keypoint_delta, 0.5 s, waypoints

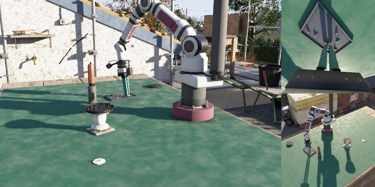R -72 370 1487, 11 99 -5, 38 0 93, 6. Camera 391, 0 24 97, 100 1 0

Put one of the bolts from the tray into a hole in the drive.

R488429421486487451464498441
